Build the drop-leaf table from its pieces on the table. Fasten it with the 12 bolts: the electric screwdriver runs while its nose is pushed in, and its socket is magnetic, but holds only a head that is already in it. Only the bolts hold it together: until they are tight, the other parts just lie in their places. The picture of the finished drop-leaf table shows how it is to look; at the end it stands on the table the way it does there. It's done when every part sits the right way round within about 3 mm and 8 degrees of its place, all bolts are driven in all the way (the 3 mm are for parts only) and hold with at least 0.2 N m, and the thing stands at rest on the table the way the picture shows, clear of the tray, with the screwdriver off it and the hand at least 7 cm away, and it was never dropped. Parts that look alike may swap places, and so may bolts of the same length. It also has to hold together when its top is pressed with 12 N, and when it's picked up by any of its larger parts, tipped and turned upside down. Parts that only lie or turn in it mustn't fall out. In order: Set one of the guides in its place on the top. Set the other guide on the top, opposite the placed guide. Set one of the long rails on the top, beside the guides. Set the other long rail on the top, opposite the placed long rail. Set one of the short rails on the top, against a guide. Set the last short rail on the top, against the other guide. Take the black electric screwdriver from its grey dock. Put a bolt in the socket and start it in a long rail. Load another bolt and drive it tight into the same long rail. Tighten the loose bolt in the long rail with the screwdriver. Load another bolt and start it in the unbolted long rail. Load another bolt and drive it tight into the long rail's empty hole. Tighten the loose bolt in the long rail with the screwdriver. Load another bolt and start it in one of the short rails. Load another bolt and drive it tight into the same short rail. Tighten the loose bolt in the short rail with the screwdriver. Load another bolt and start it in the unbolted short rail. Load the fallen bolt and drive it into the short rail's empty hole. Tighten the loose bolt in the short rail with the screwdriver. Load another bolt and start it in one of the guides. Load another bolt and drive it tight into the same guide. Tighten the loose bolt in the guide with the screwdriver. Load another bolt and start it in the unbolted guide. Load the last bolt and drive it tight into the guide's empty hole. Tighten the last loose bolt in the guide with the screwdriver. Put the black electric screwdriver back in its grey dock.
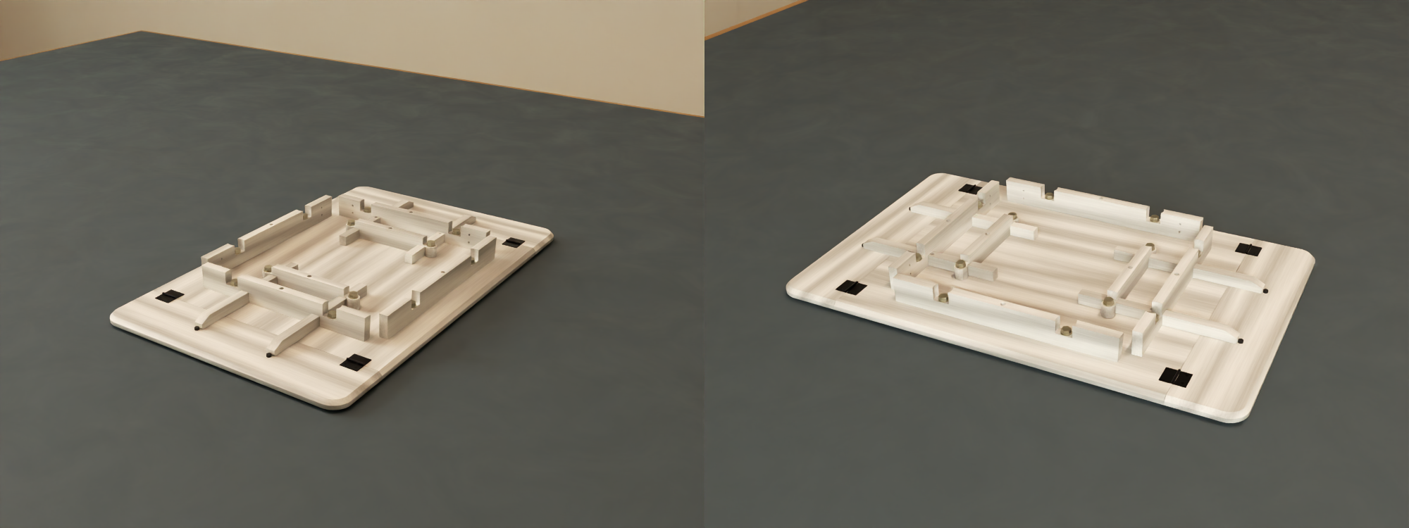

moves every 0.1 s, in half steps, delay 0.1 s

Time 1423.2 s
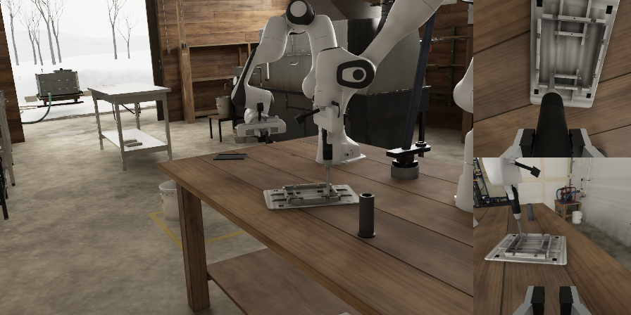C514 R525589689512513402401500488014e571477760 L571583608495600499489500599032e670469581

hold
hold
L500508500
hold
hold
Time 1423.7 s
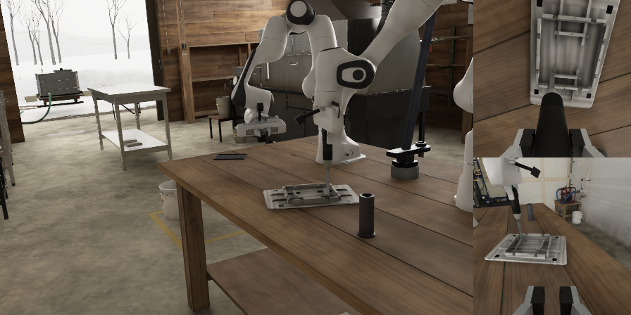C514 R525589689512513402401500488014e571477760 L571583608495600499489500599032e669469581

hold
hold
L500502500
L500496500
hold
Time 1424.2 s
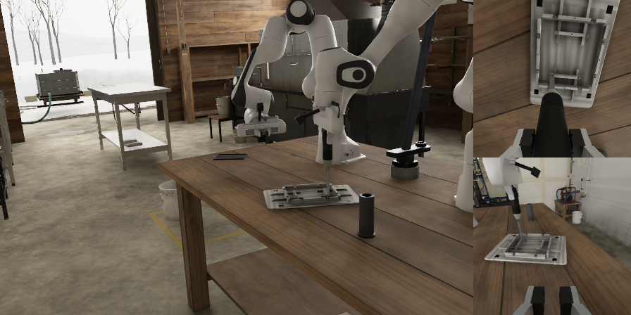C514 R525589689512513402401500488014e571477760 L571583608495600499489500599032e669469581

L500500500
hold
hold
hold
L500500500
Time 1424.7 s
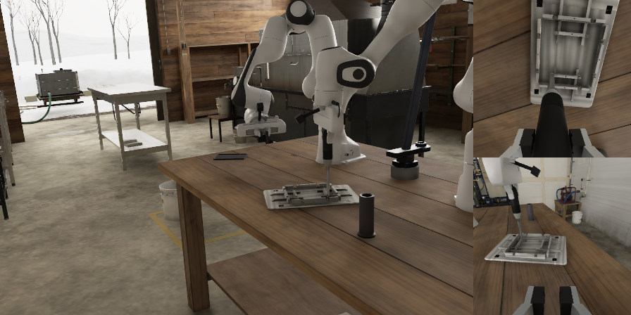C514 R525589689512513402401500488014e571477760 L571583608495600499489500599032e670469581

hold
hold
hold
hold
hold
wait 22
